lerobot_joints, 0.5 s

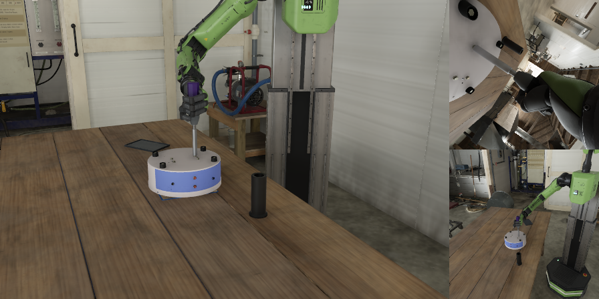R joints -18 48 103 -4 -45, 518 -406 237, 85 -51 -15, 49 86 -14, 0, tips 35 65 102, 20 37 69, 6 37 68, -9 33 64. Torso joints 805. Base. Camera 1683 -237 508, -95 -4 -31, -4 100 -1
{"j1.pos": -17.9, "j2.pos": 47.8, "j3.pos": 103.1, "j4.pos": -4.2, "j5.pos": -45.4, "grip.pos": 0, "thumb_x.pos": 35.0, "thumb_y.pos": 64.8, "thumb_z.pos": 102.0, "index_x.pos": 20.2, "index_y.pos": 37.2, "index_z.pos": 68.8, "middle_x.pos": 5.7, "middle_y.pos": 36.6, "middle_z.pos": 67.9, "ring_x.pos": -9.1, "ring_y.pos": 32.5, "ring_z.pos": 63.7, "t1.pos": 804.5, "forward.pos": 0.0, "left.pos": 0.0, "turn_left.pos": 0.0}

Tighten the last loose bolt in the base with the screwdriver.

{"j1.pos": -17.2, "j2.pos": 46.4, "j3.pos": 102.1, "j4.pos": -4.6, "j5.pos": -46.1, "grip.pos": 0, "thumb_x.pos": 34.0, "thumb_y.pos": 65.8, "thumb_z.pos": 102.0, "index_x.pos": 21.5, "index_y.pos": 44.1, "index_z.pos": 56.9, "middle_x.pos": 6.1, "middle_y.pos": 45.6, "middle_z.pos": 56.9, "ring_x.pos": -9.9, "ring_y.pos": 41.5, "ring_z.pos": 51.7, "t1.pos": 804.5, "forward.pos": 0.0, "left.pos": 0.0, "turn_left.pos": 0.0}
